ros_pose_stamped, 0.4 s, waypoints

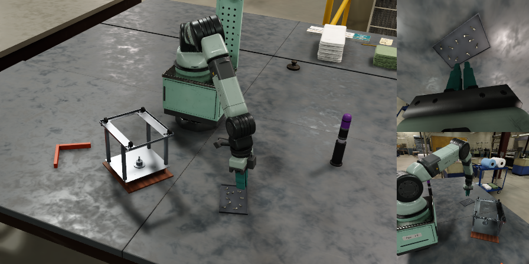R 449 349 83, -2 11 -99, -100 4 3, 10. Camera 1627 649 1026, -79 -31 -53, -39 92 4
pose: {position: {x: 0.4488, y: 0.3486, z: 0.0835}, orientation: {x: -0.691, y: 0.721, z: 0.046, w: 0.029}}
gripper: {position: 0.0104}

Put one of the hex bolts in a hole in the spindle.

pose: {position: {x: 0.4519, y: 0.3092, z: 0.0222}, orientation: {x: -0.752, y: 0.606, z: 0.201, w: 0.162}}
